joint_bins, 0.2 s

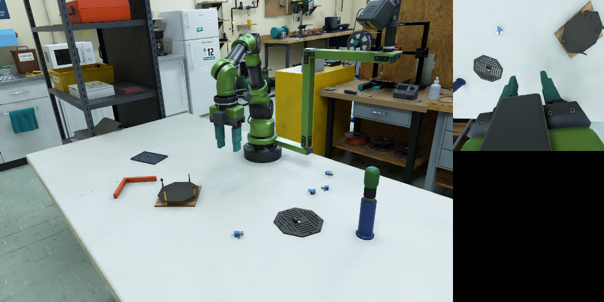R joints -29 22 5 82 -29 91 -7, 378 241 227, 0 0 -100, 24 -97 0, 49. Camera 946 965 590, -56 -73 -38, -77 63 -6

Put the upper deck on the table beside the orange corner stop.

121 139 137 130 130 111 118 71
